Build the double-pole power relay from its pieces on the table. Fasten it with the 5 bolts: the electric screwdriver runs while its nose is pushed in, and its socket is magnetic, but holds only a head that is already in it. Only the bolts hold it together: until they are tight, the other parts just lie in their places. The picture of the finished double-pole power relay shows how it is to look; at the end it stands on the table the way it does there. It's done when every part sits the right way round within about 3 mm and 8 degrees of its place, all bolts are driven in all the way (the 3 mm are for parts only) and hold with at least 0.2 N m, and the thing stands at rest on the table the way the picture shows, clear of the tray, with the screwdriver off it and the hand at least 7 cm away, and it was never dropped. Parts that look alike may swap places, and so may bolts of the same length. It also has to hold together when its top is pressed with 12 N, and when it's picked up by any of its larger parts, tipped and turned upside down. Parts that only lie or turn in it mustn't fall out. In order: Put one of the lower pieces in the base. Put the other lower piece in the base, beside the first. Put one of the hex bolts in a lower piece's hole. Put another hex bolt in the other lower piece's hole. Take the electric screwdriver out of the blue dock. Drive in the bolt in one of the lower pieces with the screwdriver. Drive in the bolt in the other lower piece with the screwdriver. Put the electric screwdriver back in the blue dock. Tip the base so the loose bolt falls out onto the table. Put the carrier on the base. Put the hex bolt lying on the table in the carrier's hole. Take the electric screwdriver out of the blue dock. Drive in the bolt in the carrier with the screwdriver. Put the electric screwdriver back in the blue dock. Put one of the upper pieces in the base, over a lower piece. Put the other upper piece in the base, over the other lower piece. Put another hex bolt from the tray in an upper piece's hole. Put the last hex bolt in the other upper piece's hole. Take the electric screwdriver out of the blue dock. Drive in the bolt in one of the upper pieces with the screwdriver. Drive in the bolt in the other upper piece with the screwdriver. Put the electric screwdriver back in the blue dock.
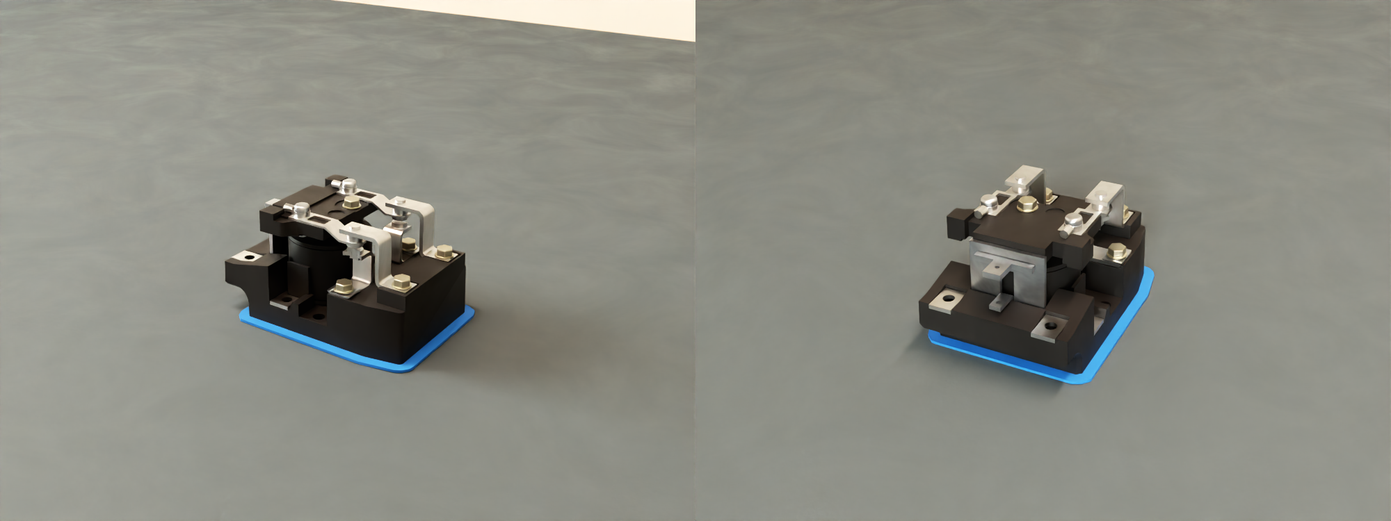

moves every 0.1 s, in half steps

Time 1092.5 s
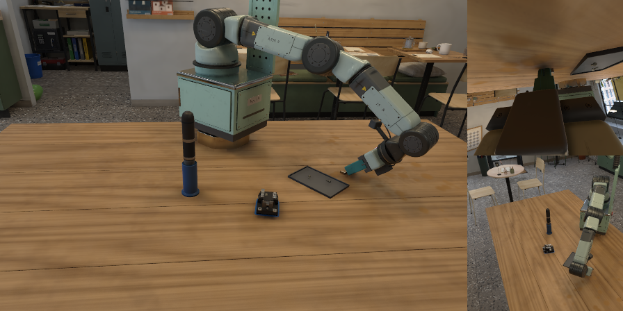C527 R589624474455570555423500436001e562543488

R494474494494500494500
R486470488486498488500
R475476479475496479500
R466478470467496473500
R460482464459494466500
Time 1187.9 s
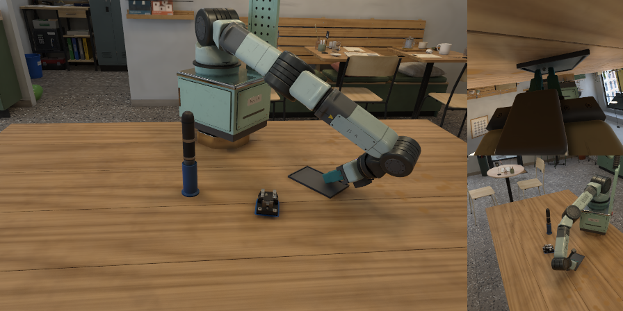C527 R570623460453563563420500440014e536551464

hold
R500502500
hold
R500504500
hold
R500500500
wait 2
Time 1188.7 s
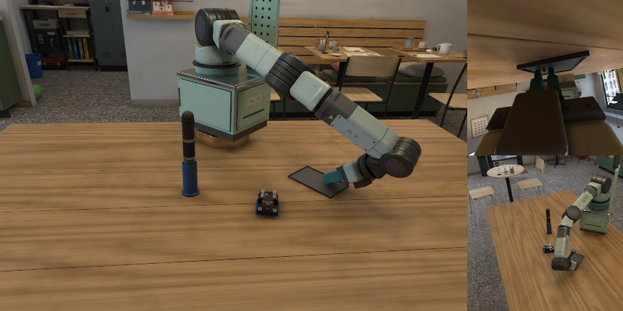C527 R570623460453563563420500440014e536552465

hold
hold
hold
hold
R500502500
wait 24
R500502500500500500486
hold
hold
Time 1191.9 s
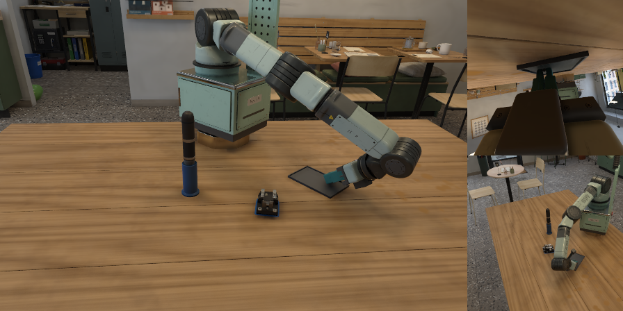C527 R570623460453562563420500440006e536552465

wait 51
R496490498496500498500
R491474495494504494500
R482468488485510490500
R470474484475516484500
R460480478464522478500
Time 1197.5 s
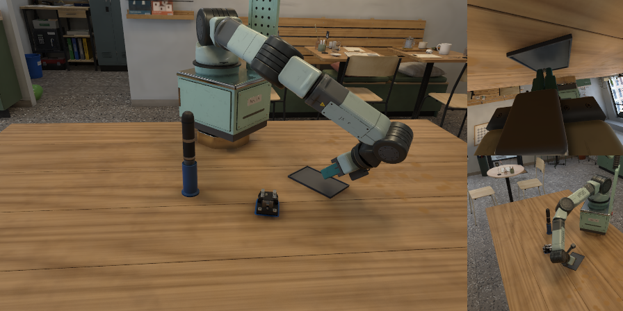C527 R566618458462572557416499445006e523539455

R452480471454528475500e361396458
R445482467450530475500
R442484468447532476500
R441488470445530479500
R439488466443530483500e432392524
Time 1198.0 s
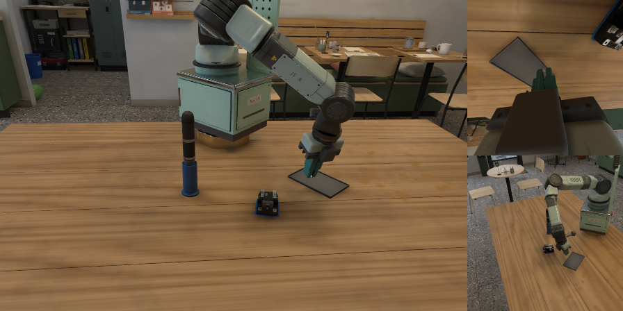C527 R552614449492597522405499470006e491510450

R442492468445530488500
R446496473448528492500e501414532
R446498473448526494500
R448500474450526495500e514464517
R453502474451526498500
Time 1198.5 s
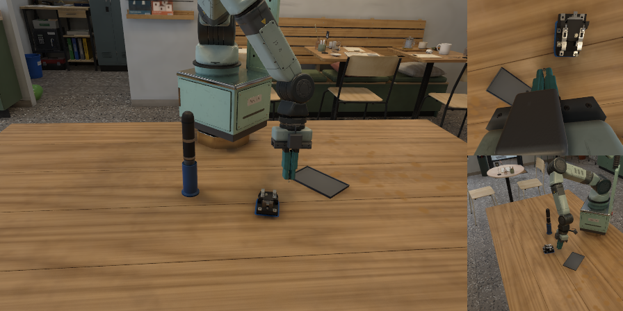C527 R536613441500597474400499496006e489490457

R459506475453526502500
R466510479458522502500
R477516483470514500500
R490520490484508500500
R496514495
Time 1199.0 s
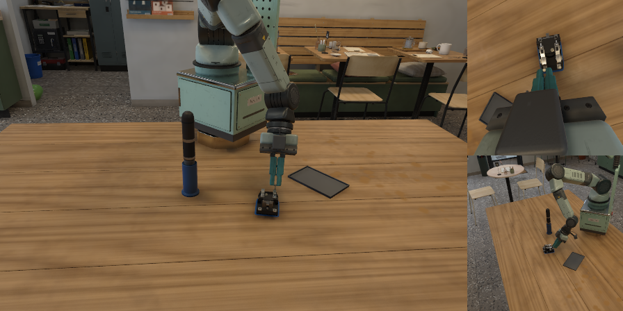C527 R529617437493584447401500513006e490499454

R498506499
R498502499
hold
R500502500
hold
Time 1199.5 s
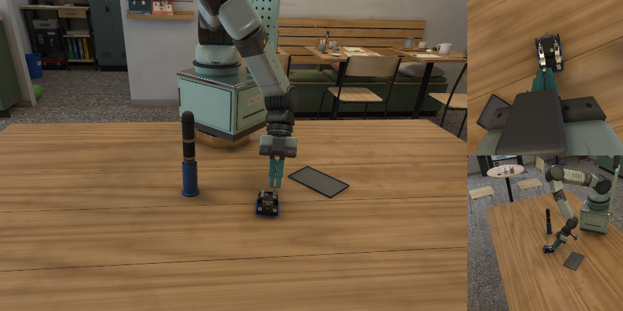C527 R528618436493584446401500513006e490500453

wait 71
R500502500
R500504500
R500504500
R500504500
hold
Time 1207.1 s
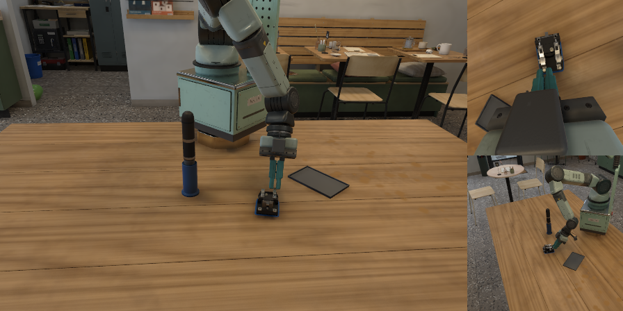C527 R528618436493584446401500513006e490501453

R500504500
hold
R501502498
R501502498
R500504500
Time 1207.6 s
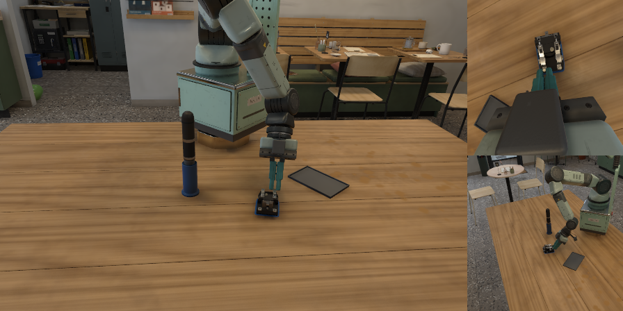C527 R528619436493584446401500513006e491502453

R500504500
hold
R501502498
hold
R500502500
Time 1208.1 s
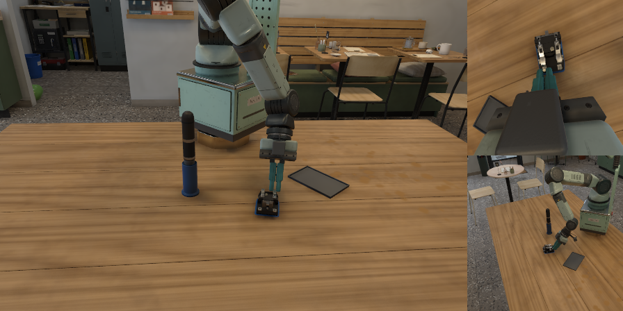C527 R529620436493584446401500513006e491503452

R500502500
R500504500
hold
R500500500
hold
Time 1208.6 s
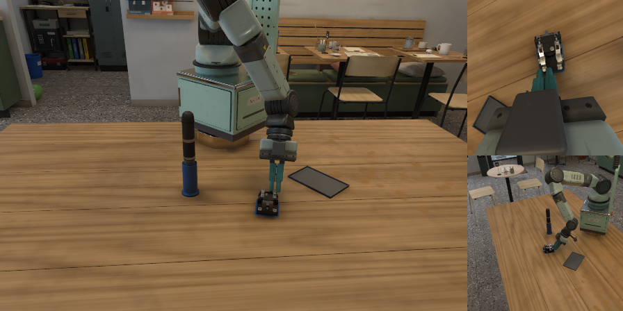C527 R529620436493584446401500513006e491503452

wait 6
R498502499
hold
hold
R499502502
hold
R500502500502500501500
hold
hold
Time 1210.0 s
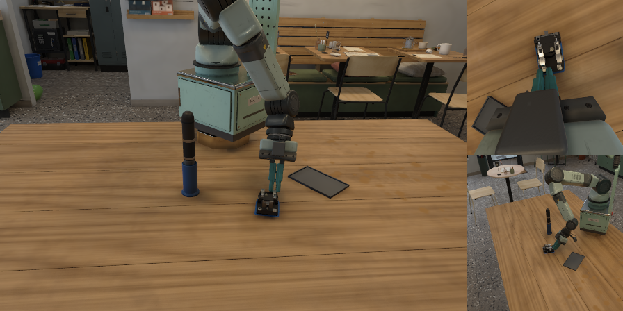C527 R528620436492584446401499513006e491503452

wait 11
R499502502
R501502503
hold
R501502503
hold
hold
hold
hold
hold
hold
hold
hold
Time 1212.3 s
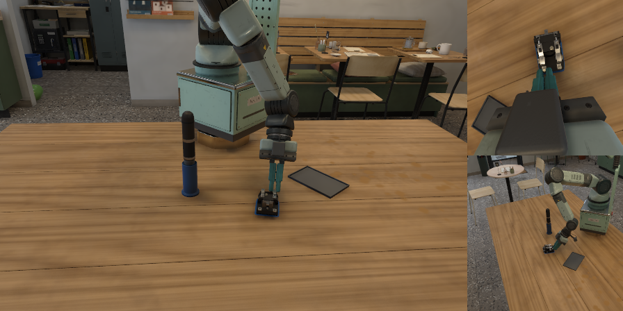C527 R528620436492584446401499513006e491503452

Re468526492
hold
hold
hold
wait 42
R499502502500500500509
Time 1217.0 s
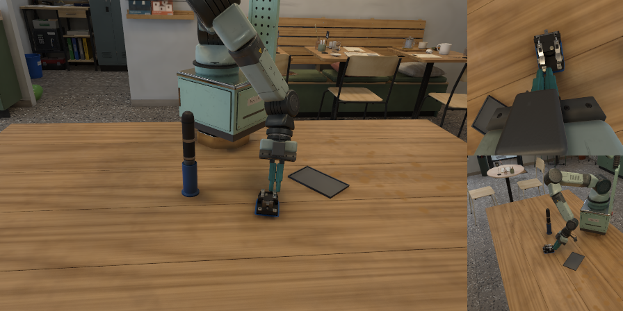C527 R528620436492584446401499513006e487506451

hold
hold
R500502500
hold
hold
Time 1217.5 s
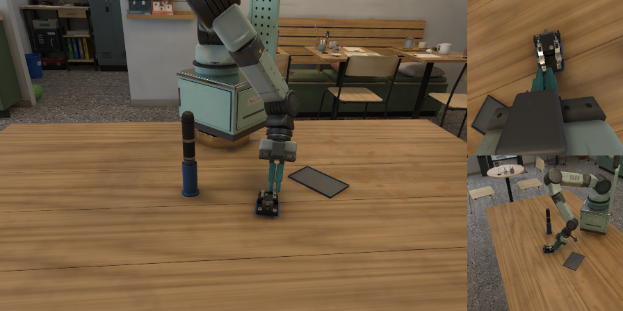C527 R528621437492584446401499513007e487506451

R500500500500500500514
hold
R500500500500500500489
hold
hold
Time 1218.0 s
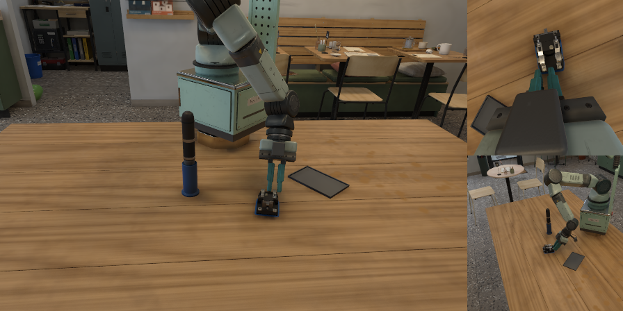C527 R528621437492584446401499513009e487507451

hold
hold
hold
hold
hold
R501498498500500500507
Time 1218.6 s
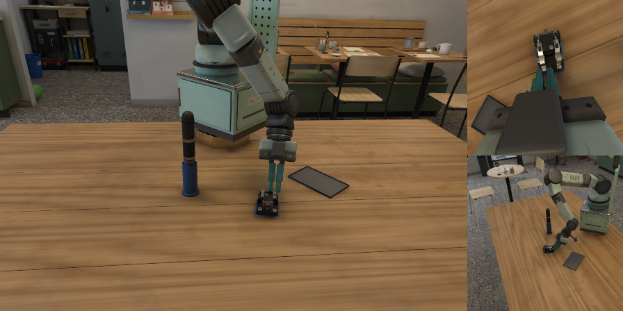C527 R528621437492584446401499513009e487507451

hold
hold
hold
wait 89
R500498500
R499496502
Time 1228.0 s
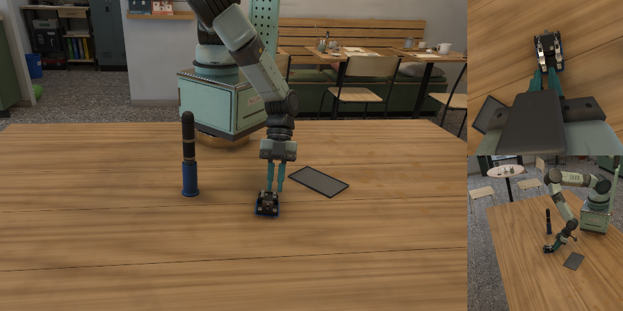C527 R528620436492584446401499513016e487506451

R501490503
R501486503
R498474504
R493460505503500499500
R485444503504500500500
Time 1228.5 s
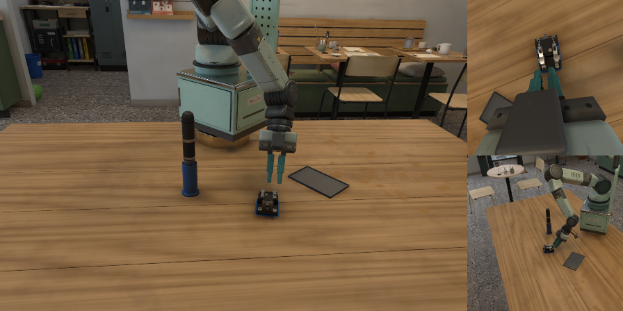C527 R527613437492585447401499513016e485500453

R474428497507498499540
R463418496513496498540
R454412497515494497540
R448410499517492498540e456386588
R444414499516494500533
